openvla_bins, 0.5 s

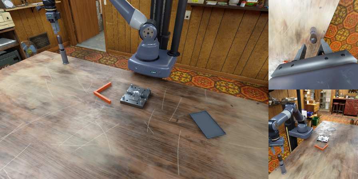R -525 -399 1045, -1 80 60, -15 -60 79, 54. Base. Camera 1318, 2 -80 -60

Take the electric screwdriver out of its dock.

127 130 130 126 128 128 124 128 128 128
